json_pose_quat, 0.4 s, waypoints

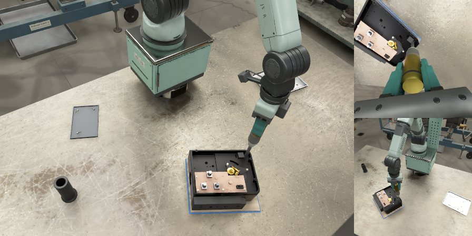R 471 -10 239, 7 5 -100, -35 94 2, 33. Camera 662 -489 829, -46 40 -80, 57 82 8
{"arm": {"position": [0.471, -0.010, 0.239], "rotation": [0.040, -0.177, 0.983, 0.016], "gripper": 0.033}}

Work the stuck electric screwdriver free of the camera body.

{"arm": {"position": [0.469, -0.011, 0.230], "rotation": [0.032, -0.172, 0.984, 0.020], "gripper": 0.000}}
